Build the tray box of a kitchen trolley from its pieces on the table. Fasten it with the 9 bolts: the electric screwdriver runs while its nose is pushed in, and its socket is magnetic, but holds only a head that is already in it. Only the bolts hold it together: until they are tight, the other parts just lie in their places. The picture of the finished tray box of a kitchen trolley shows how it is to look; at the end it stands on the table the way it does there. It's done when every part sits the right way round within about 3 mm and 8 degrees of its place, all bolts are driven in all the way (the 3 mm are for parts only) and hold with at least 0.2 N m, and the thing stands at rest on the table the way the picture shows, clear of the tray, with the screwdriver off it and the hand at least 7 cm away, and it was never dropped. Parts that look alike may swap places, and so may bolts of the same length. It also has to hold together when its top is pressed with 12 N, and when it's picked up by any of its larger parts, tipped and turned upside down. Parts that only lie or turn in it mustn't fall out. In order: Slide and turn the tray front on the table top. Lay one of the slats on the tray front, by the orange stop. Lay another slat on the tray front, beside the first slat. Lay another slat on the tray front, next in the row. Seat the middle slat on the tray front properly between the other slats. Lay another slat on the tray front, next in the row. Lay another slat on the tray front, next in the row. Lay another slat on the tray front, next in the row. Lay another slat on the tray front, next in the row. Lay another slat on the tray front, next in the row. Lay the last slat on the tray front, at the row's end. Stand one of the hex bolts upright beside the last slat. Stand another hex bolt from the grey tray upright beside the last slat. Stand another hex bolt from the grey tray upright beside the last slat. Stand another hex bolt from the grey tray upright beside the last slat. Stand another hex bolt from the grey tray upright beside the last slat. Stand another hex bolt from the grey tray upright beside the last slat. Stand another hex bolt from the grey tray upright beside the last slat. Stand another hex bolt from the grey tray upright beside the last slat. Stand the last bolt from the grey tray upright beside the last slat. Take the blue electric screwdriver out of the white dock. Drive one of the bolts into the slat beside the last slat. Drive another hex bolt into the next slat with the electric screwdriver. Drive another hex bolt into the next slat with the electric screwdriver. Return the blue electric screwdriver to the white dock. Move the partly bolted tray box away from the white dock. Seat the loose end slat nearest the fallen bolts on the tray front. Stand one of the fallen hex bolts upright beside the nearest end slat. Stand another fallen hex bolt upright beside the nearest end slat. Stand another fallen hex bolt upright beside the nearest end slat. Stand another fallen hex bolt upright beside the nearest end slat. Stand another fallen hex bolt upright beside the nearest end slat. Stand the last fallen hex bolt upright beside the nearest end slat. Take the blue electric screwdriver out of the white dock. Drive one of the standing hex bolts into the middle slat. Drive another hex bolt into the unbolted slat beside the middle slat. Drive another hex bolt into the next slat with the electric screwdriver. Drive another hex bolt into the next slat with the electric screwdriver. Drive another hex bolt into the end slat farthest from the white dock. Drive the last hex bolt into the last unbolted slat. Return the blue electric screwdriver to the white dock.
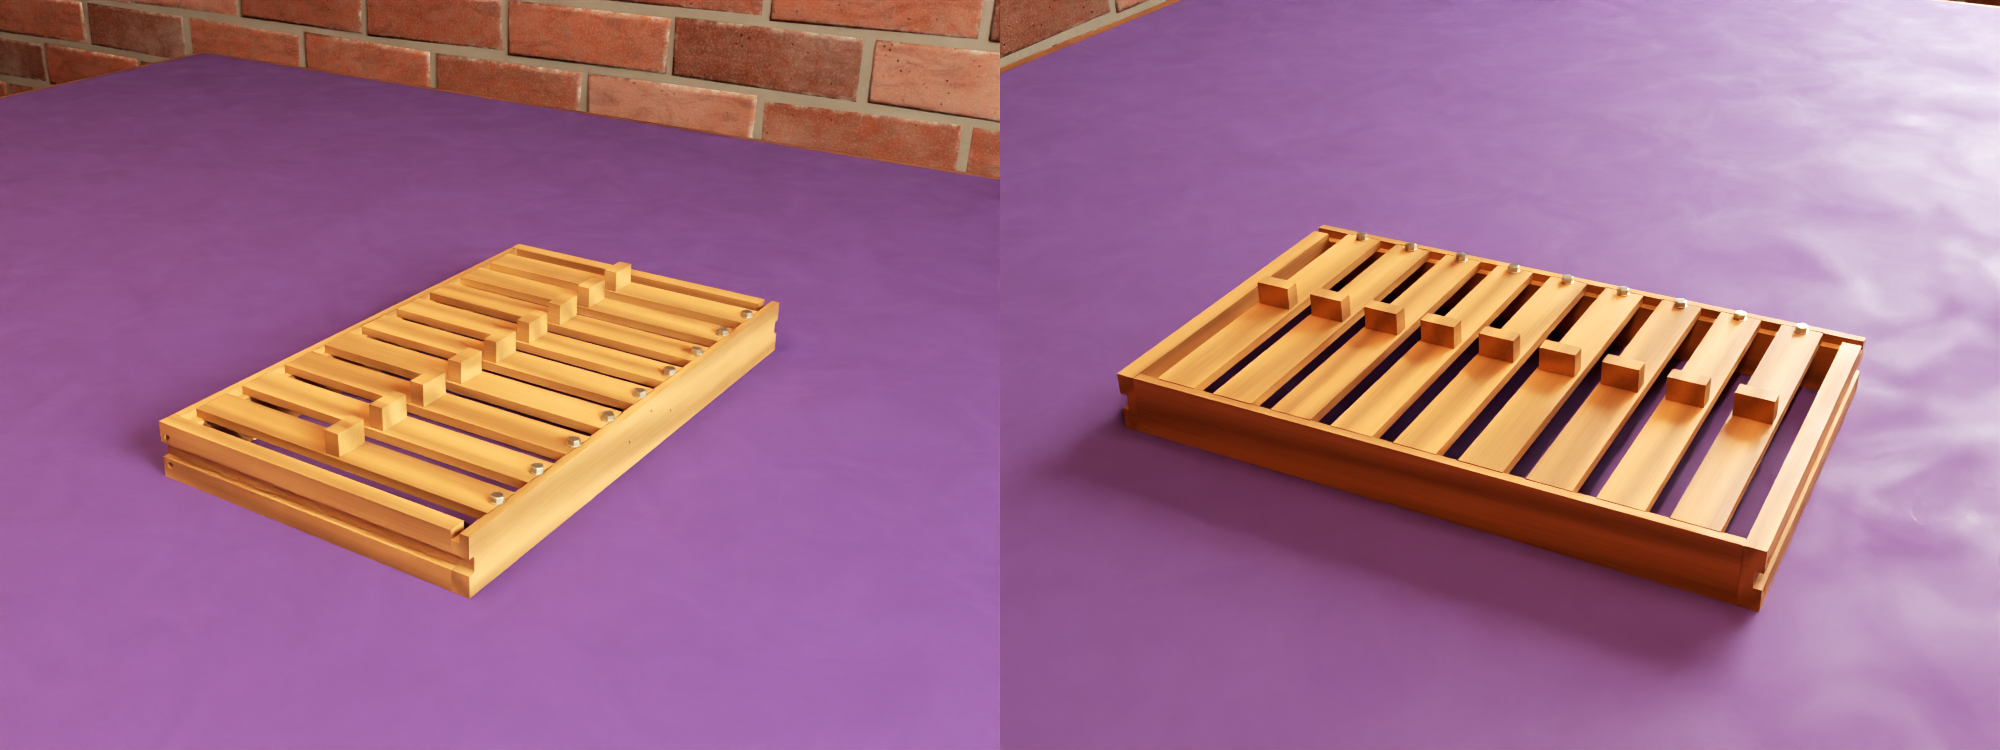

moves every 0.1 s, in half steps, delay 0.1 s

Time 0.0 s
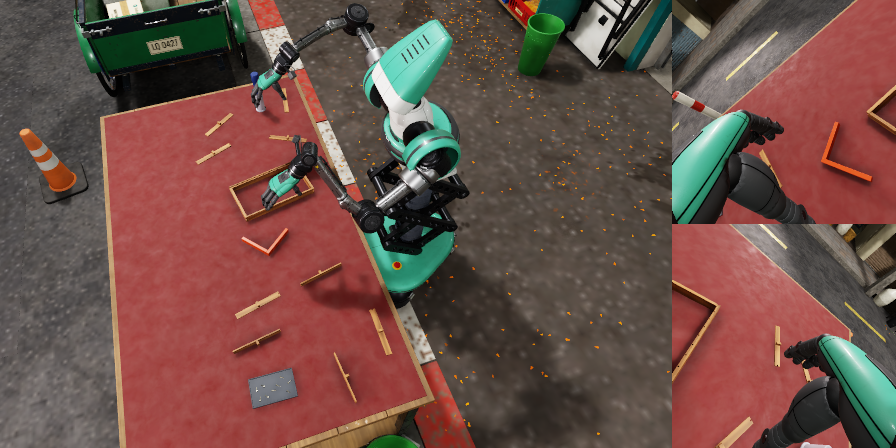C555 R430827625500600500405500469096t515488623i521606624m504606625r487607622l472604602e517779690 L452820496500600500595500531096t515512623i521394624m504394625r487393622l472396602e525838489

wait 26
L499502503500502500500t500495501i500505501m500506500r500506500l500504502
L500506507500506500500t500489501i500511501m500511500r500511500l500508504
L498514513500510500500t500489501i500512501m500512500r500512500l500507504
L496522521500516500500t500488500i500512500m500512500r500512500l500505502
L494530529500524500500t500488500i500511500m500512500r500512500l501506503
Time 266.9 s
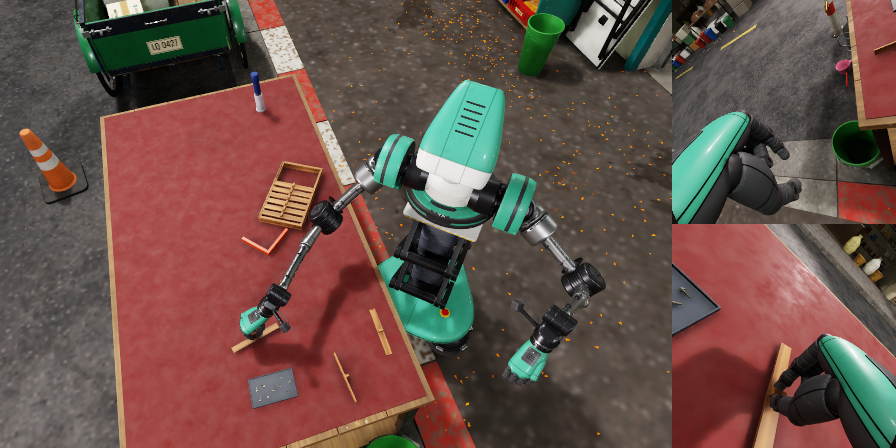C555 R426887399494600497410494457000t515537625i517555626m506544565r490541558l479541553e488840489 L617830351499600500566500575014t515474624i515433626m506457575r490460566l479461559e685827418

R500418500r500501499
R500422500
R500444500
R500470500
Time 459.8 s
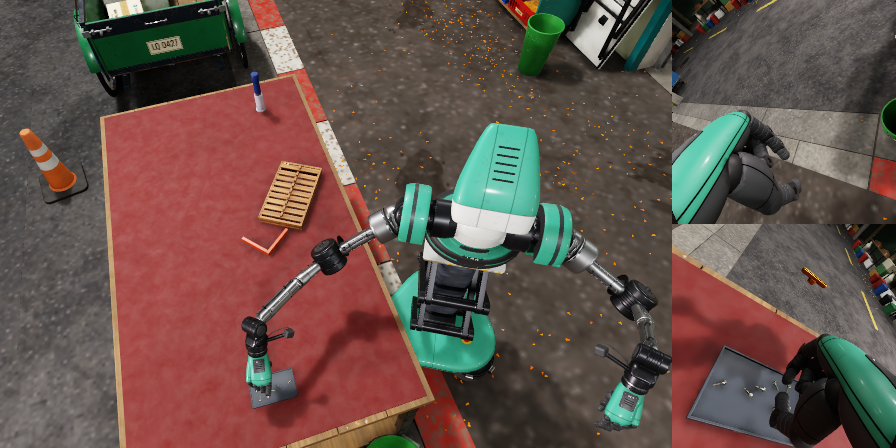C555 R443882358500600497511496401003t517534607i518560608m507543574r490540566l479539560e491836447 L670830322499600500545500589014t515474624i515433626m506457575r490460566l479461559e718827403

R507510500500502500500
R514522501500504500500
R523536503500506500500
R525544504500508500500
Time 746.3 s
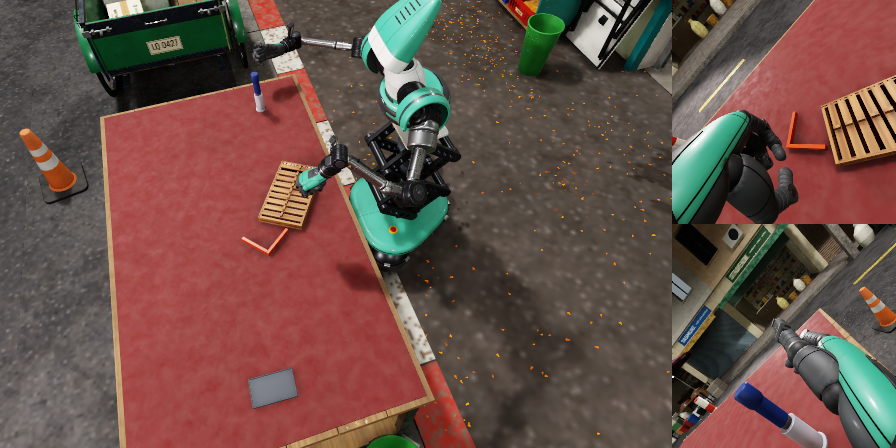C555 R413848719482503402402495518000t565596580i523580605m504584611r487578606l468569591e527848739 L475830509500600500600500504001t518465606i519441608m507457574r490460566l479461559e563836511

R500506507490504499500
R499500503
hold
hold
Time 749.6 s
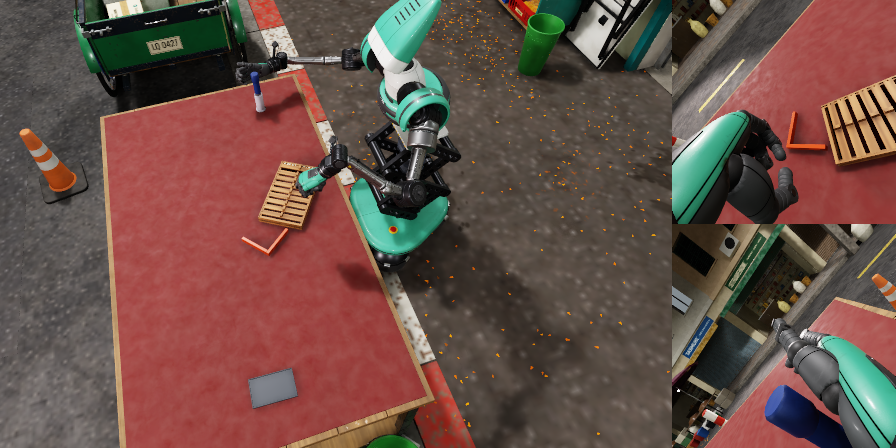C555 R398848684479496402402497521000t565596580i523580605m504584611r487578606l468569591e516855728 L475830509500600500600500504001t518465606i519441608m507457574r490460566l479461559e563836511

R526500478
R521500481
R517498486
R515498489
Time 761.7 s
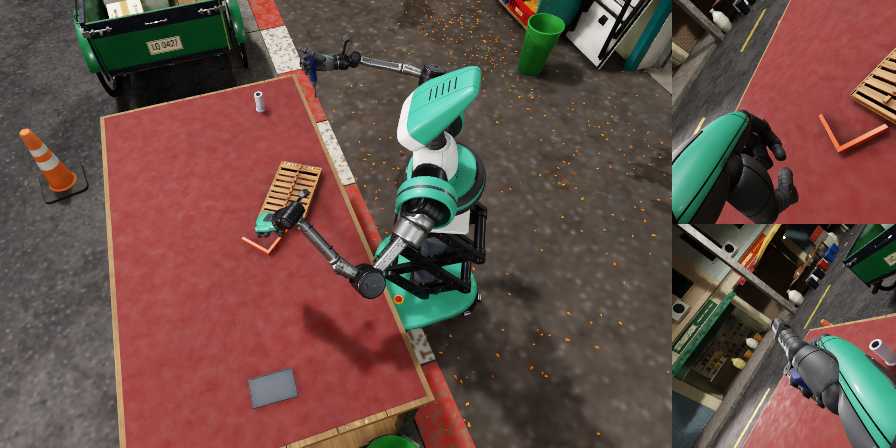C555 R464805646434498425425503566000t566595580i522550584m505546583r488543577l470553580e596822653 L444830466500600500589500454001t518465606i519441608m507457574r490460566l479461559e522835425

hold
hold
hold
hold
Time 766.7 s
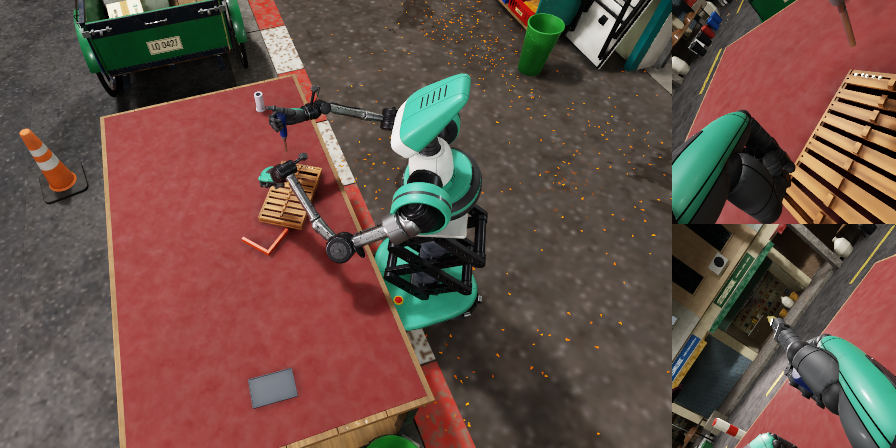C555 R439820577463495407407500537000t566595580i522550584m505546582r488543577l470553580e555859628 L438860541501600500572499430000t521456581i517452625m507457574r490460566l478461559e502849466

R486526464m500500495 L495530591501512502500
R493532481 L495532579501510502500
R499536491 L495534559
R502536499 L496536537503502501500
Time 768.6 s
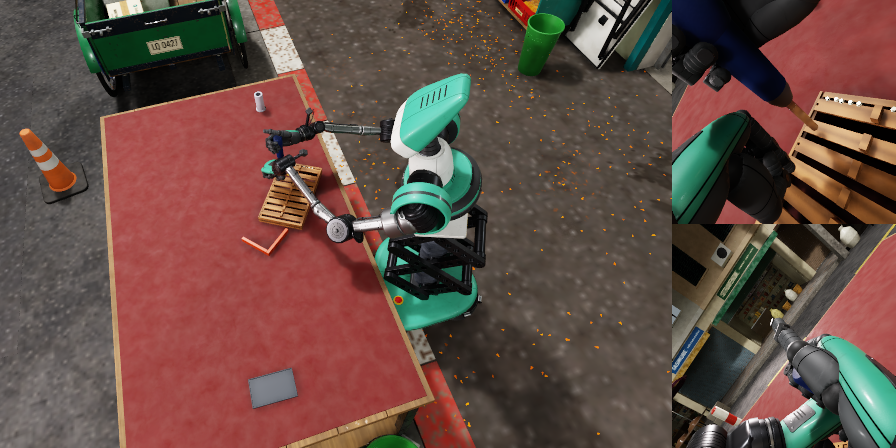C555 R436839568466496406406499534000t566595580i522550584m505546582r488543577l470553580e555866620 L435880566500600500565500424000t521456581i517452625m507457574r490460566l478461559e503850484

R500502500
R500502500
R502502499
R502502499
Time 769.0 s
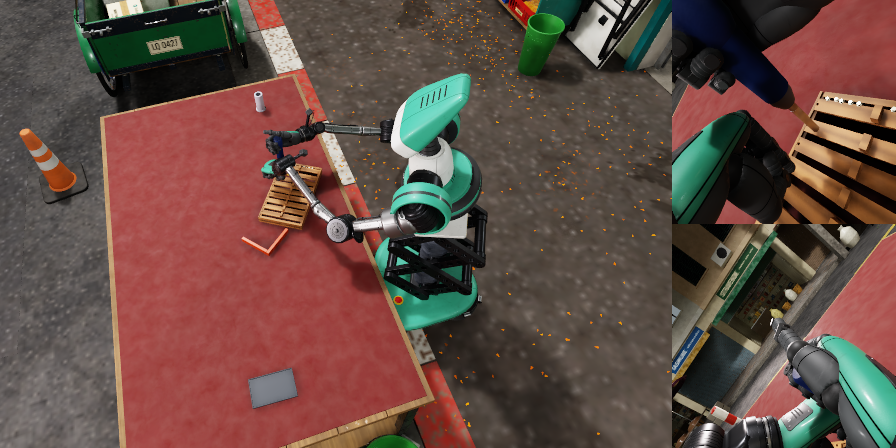C555 R436840568466496406406499534000t566595580i522550584m505546582r488543577l470553580e555866619 L435880566500600500565500424000t521456581i517452625m507457574r490460566l478461559e503850484

hold
R500502500
hold
R502502499
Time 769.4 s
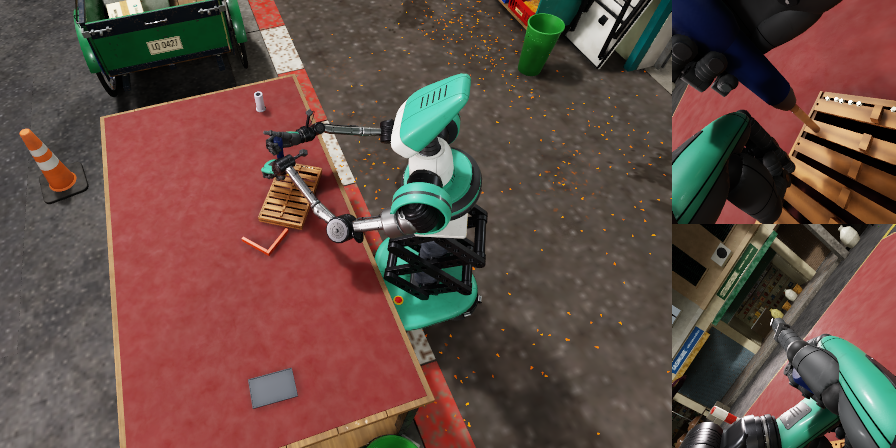C555 R436841568466496406406499534000t566595580i522550584m505546582r488543577l470553580e555867619 L435880566500600500565500424000t521456581i517452625m507457574r490460566l478461559e503850484

R503502501
R503502501
R500502500
R500502500
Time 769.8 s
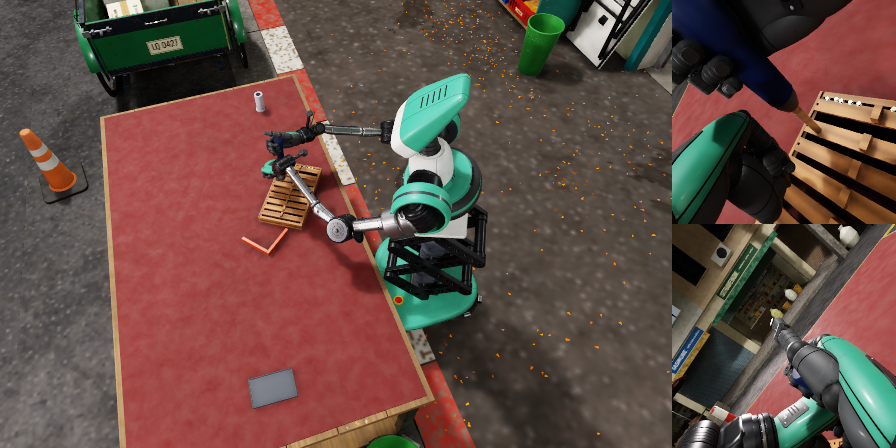C555 R436841568466496406406499534000t566595580i522550584m505546582r488543577l470553580e556867619 L435880566500600500565500424000t521456581i517452625m507457574r490460566l478461559e503850484

R502498499t498501500
Rl500499499
R500498500
hold
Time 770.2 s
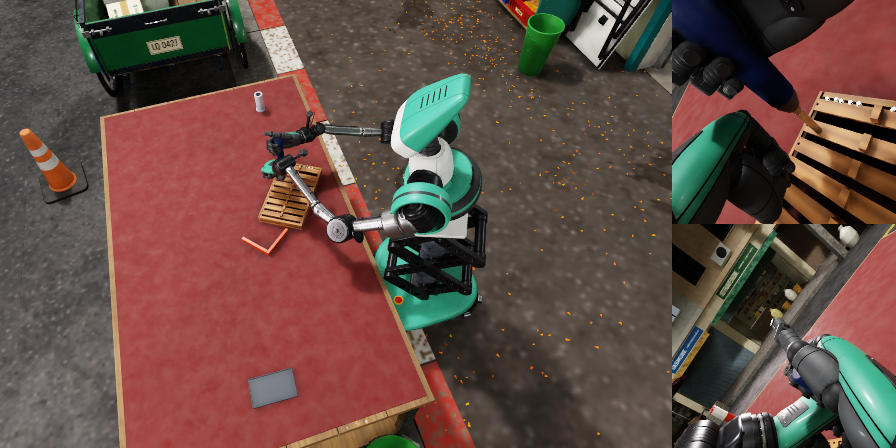C555 R436842568466496406406499534000t565595580i522550584m505546582r488543577l470552579e556867619 L435880566500600500565500424000t521456581i517452625m507457574r490460566l478461559e503850484

hold
hold
hold
hold
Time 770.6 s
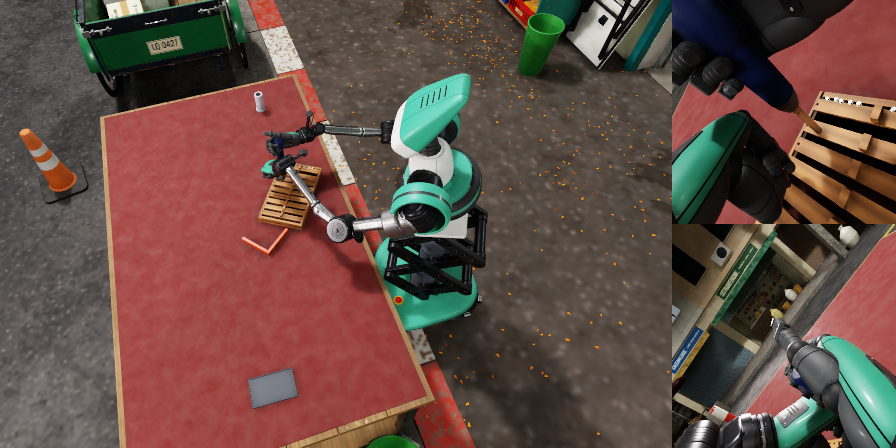C555 R436842568466496406406499534000t565595580i522550584m505546582r488543577l470552579e556867619 L435880566500600500565500424000t521456581i517452625m507457574r490460566l478461559e503850484

hold
R500492500500498500500
R501484502
R503472517m500500495 L502498520
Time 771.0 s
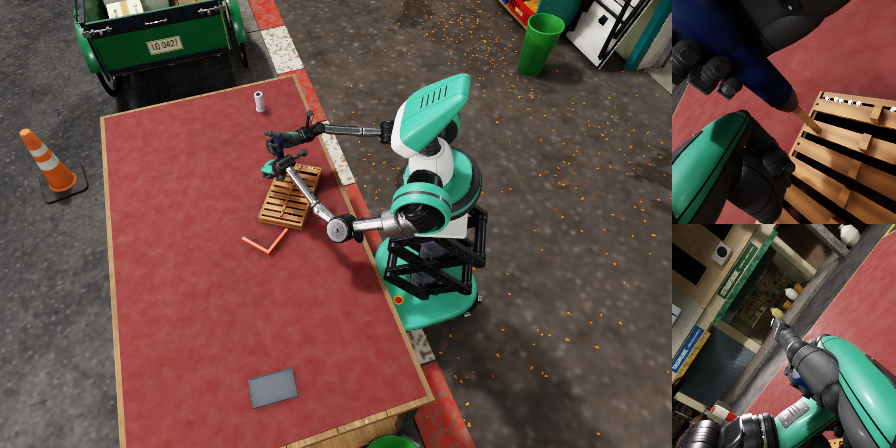C555 R436841568467495406406500533000t565595580i522550584m505546582r488543577l470552579e555867619 L435880566500600500565500424000t521456581i517452625m507457574r490460566l478461559e503850484

R504466535 L503498542
R507466552 L505498557
R506474559 L506498559
R505486545 L504498539e498478529
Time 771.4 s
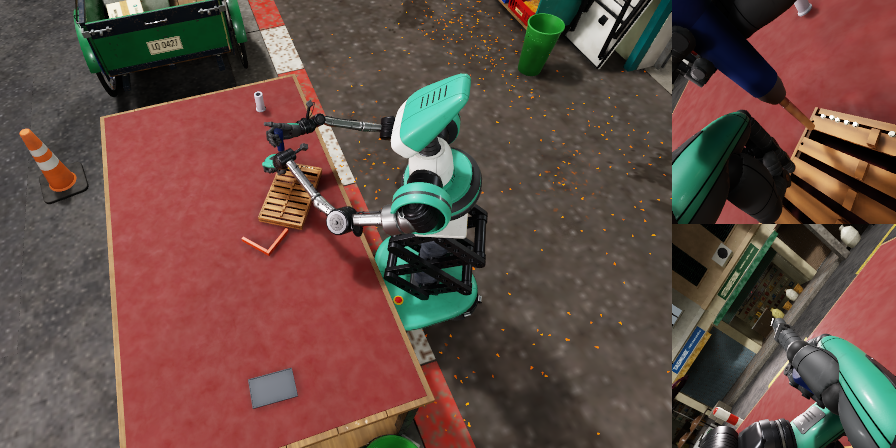C555 R437835576467495406406500533000t565595580i522550584m505546582r488543577l470552579e556865622 L436880575500600500564500424000t521456581i517452625m507457574r490460566l478461559e503847491

R503500521r500500496
R502504503
L502498499
R500498500
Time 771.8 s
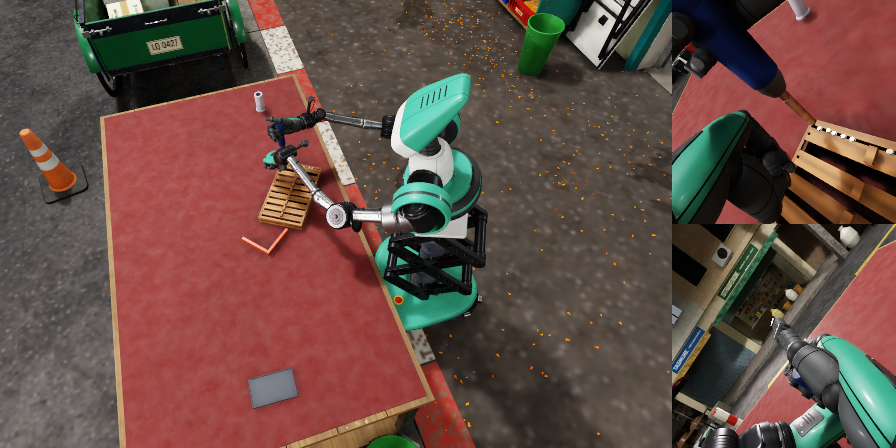C555 R437834580467495406406500533000t565595580i522550584m505546582r488542576l470552579e556864623 L436880579500600500565500424000t521456581i517452625m507457574r490460566l478461559e503845494

hold
hold
Rm500500495
hold
hold
Ri500499496
Rr500500496
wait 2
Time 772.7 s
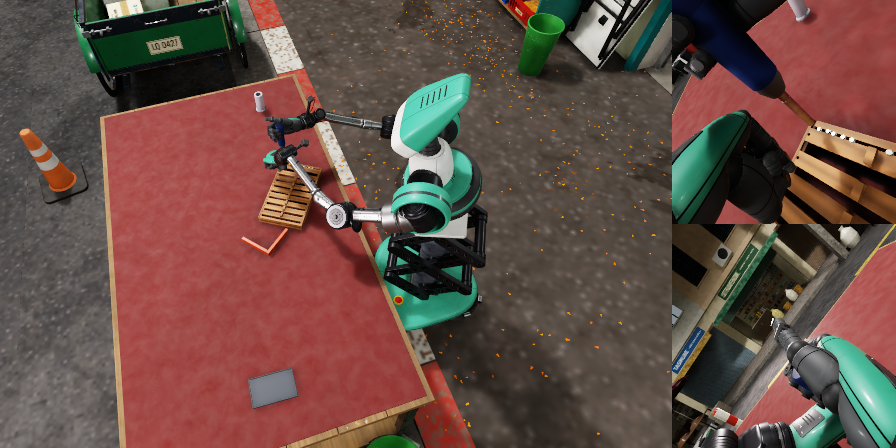C555 R437835581467495406406500533000t565595580i522550584m505545582r488542576l470552579e556864623 L436880579500600500565500424000t521456581i517452625m507457574r490460566l478461559e503845494

hold
Rm500500495
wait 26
R502498499
R502506499
R501516502
R499522503
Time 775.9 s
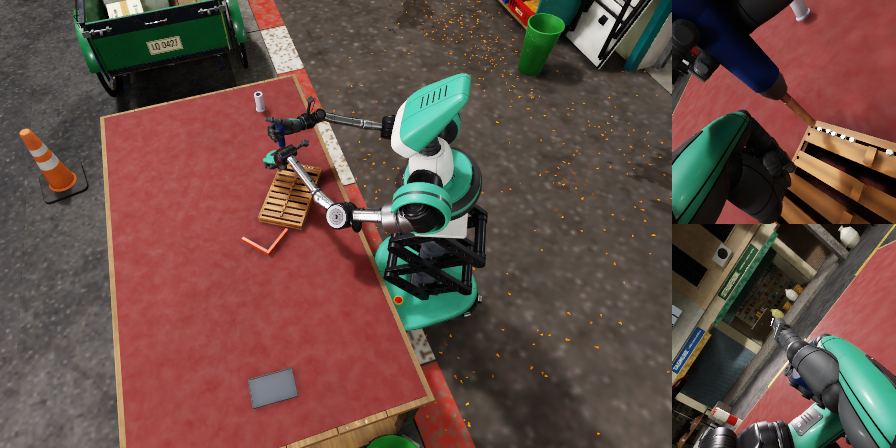C555 R437836580467495406406500533000t565595580i522550584m505545582r488542576l470552579e557865623 L436880579500600500565500424000t521456581i517452625m507457574r490460566l478461559e503845494

R500520500
R500516500
R500508500
R502504499
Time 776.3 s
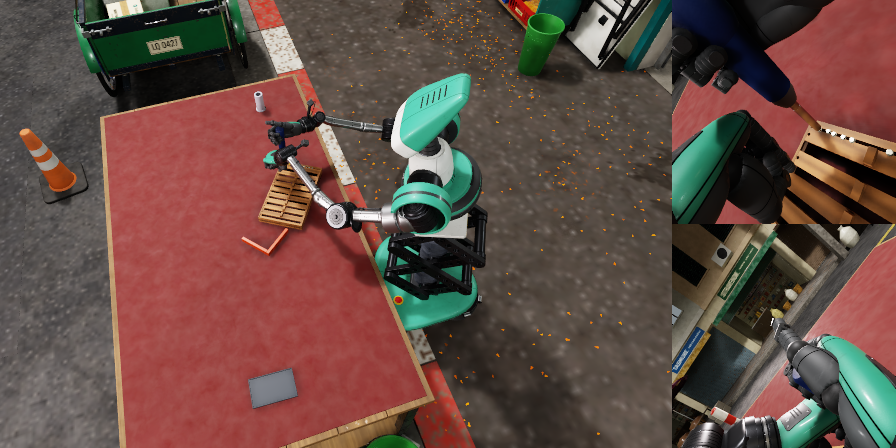C555 R437840581467495406406500533000t565595580i522550584m505545582r488542576l470552579e557866621 L436880579500600500565500424000t521456581i517452625m507457574r490460566l478461559e503845494

R502504499
R502502499
R502504499l501499499
hold
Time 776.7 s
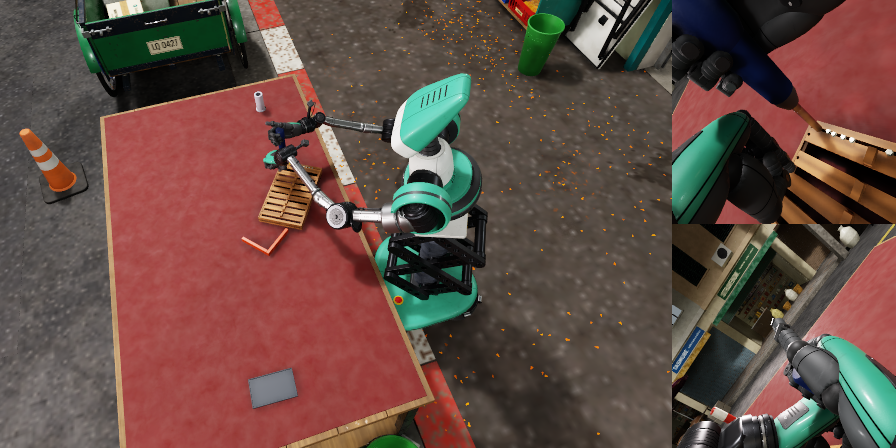C555 R437841581467495406406499533000t566595580i522550584m505545582r488542576l470552579e557867621 L436880579500600500565500424000t521456581i517452625m507457574r490460566l478461559e503845494

hold
hold
hold
hold
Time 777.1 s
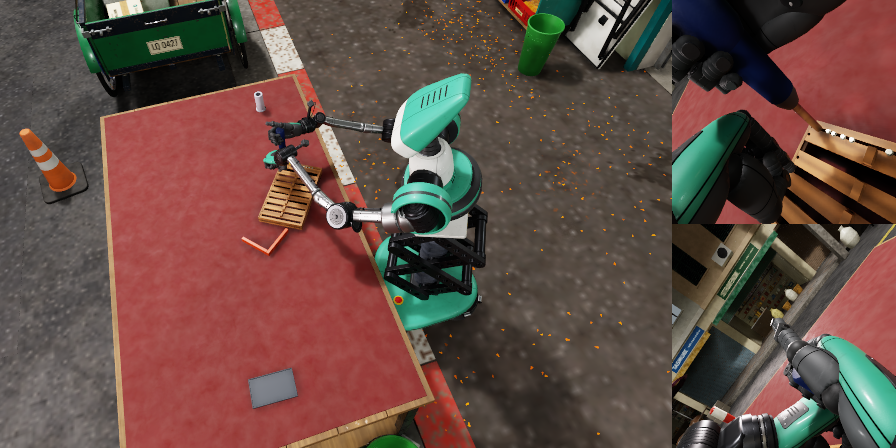C555 R437841581467496406406499533000t566595580i522550584m505545582r488542576l471551579e557867621 L436880579500600500565500424000t521456581i517452625m507457574r490460566l478461559e503845494

hold
hold
R500504500
R498506501
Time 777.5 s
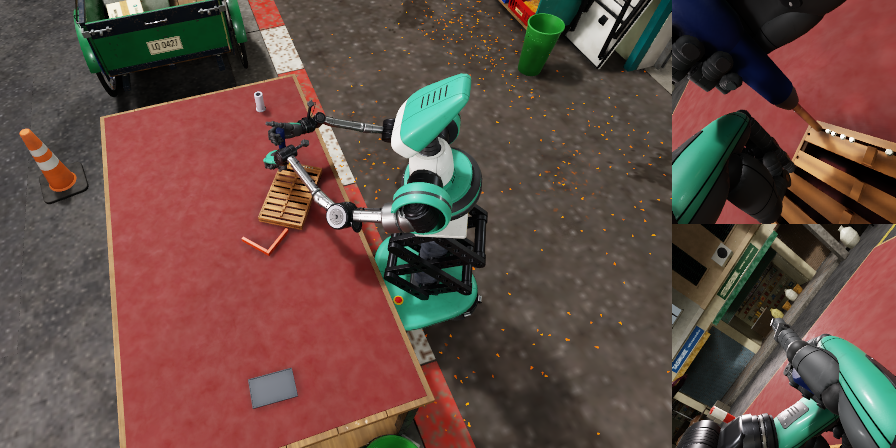C555 R437841581467496406406499533000t566595580i522550584m505545582r488542576l471551579e557867621 L436880579500600500565500424000t521456581i517452625m507457574r490460566l478461559e503845494

R498510501
R500510500
R500510500r500500496l500499499
Rm500500495
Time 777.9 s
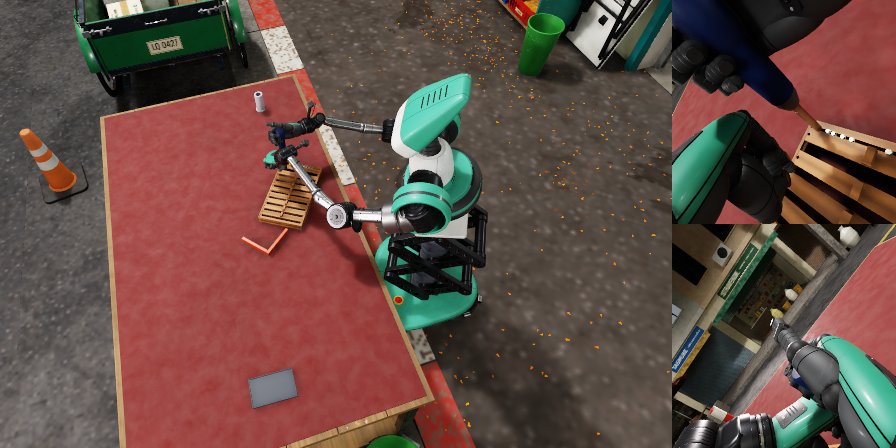C555 R437841581467496406406499533000t566595580i522549584m505545582r488542576l471551579e557867620 L436880579500600500565500424000t521456581i517452625m507457574r490460566l478461559e503845494

hold
Ri500499496
hold
hold
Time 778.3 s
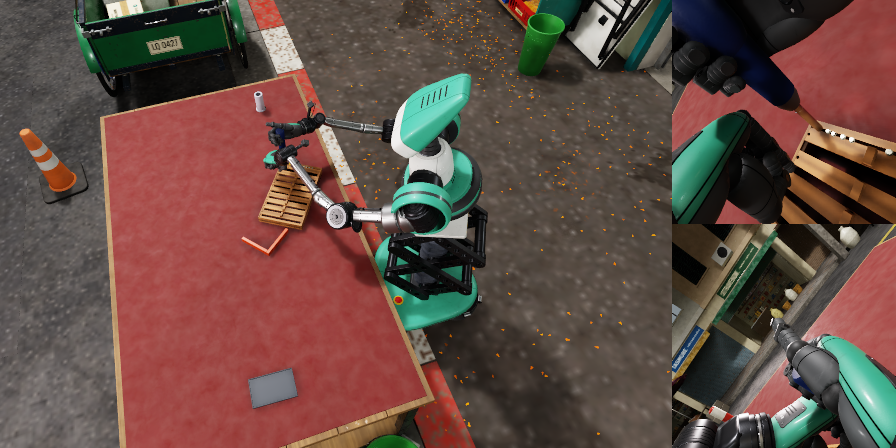C555 R437842581467496406406499533000t566595580i522549584m505545582r488542576l471551579e557867620 L436880579500600500565500424000t521456581i517452625m507457574r490460566l478461559e503845494

hold
hold
Rl500499499
R501502502
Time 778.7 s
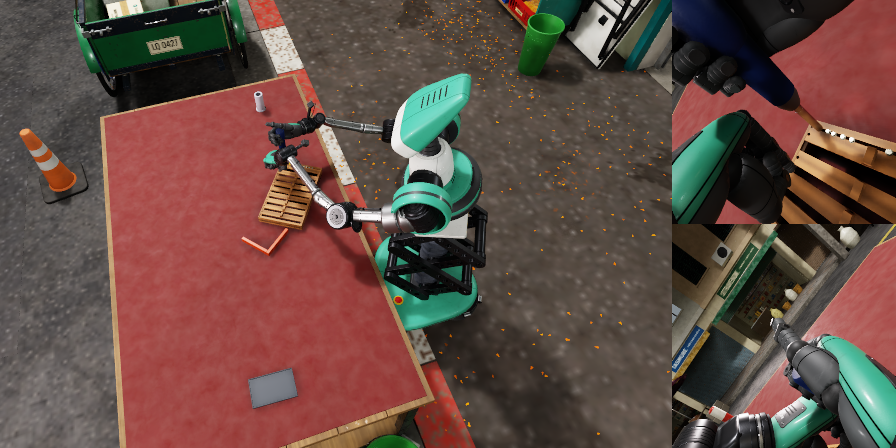C555 R437842581467496406406499533000t566595580i522549584m505545582r488542576l471551579e557867620 L436880579500600500565500424000t521456581i517452625m507457574r490460566l478461559e503845494

R501498502
R501496502
R500496504
R502492503
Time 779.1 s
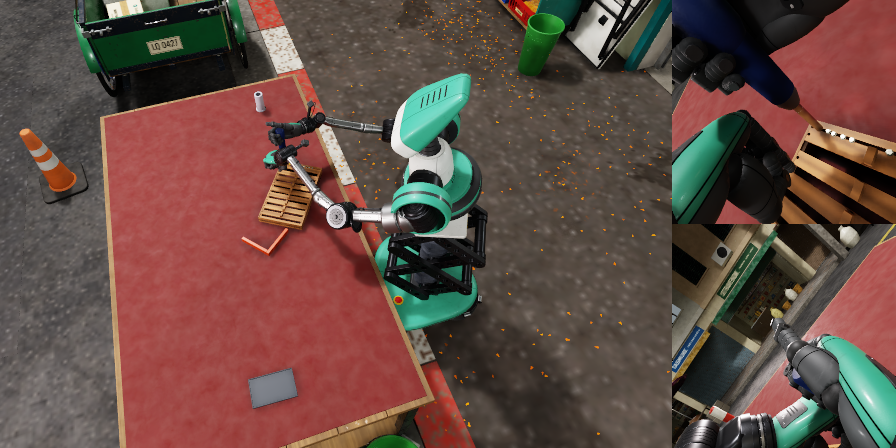C555 R437841581467496406406499533000t566595580i522549584m505545582r488542576l471551579e557867621 L436880579500600500565500424000t521456581i517452625m507457574r490460566l478461559e503845494

R501488502r500500496
R501484502
R502482499
R502482499
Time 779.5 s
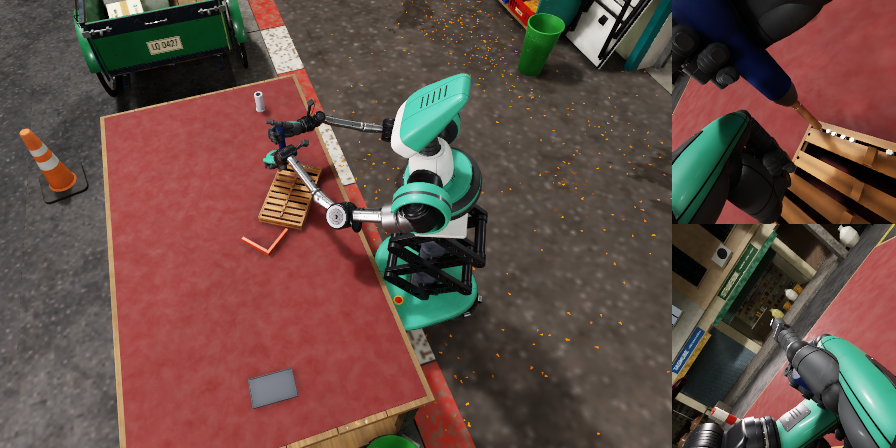C555 R437839581467495406406500533000t566595580i522549584m505545582r488542576l471550579e557867621 L436880579500600500565500424000t521456581i517452625m507457574r490460566l478461559e503845494

R502482499m500500495
R502484499
R500484500l500499499
R500482500
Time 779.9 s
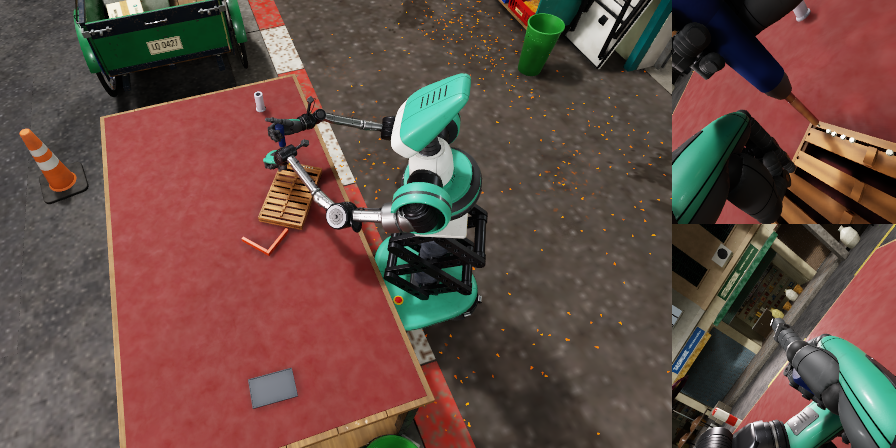C555 R437836581467495406406500533000t566595580i522549584m505545582r488541576l471550578e557865622 L436880579500600500565500424000t521456581i517452625m507457574r490460566l478461559e503845494

R502482499
R502488499
hold
Rr500500496
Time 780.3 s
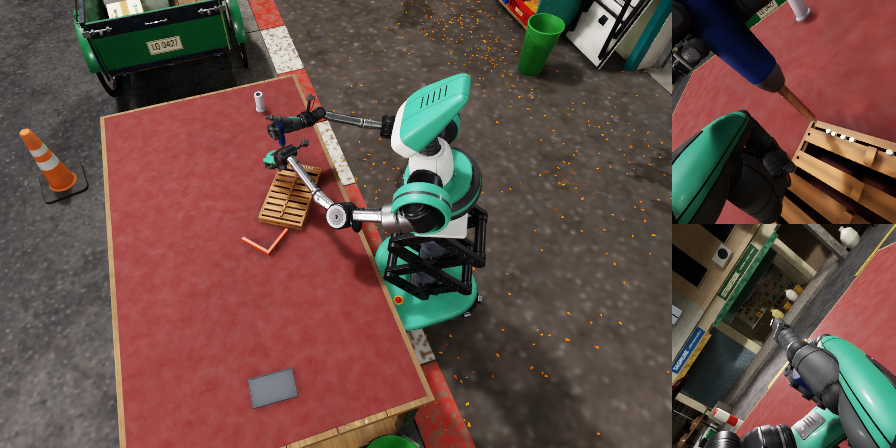C555 R437833581467495406406499533000t566595580i522549584m505545581r488541576l471550578e556864623 L436880579500600500565500424000t521456581i517452625m507457574r490460566l478461559e503845494

hold
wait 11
R498498492 L497498490
R489496476 L485498470
R479494459l500499499 L474500455
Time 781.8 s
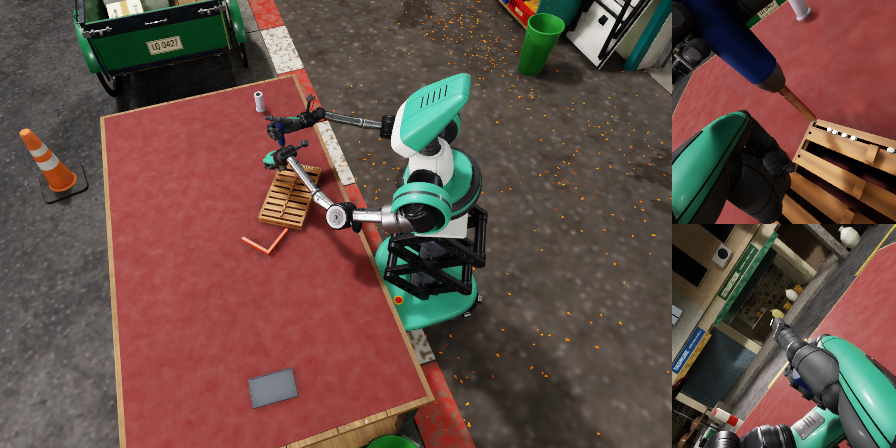C555 R436833580467495406406500533000t566595580i522549584m505544581r488541575l471550578e556864623 L436880577500600500564500424000t521456581i517452625m507457574r490460566l478461559e503845494

R473494446e470492485 L470500448
R476500451500502500500 L476500458
R487506473 L488498479
R495510491
